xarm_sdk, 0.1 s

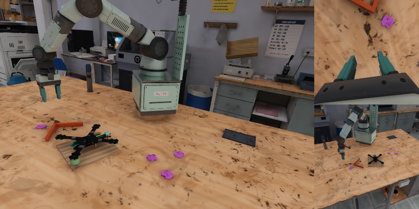R 526 -47 867, 0 0 -100, 86 52 0, 58. Camera 286 953 1220, -29 -88 -37, -96 29 7
arm.set_servo_cartesian([526.4, -46.5, 867.4, -179.7, -0.1, 121.1])
arm.set_gripper_position(524)

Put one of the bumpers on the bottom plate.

arm.set_servo_cartesian([543.6, -3.5, 847.4, -179.9, 0.4, 127.1])
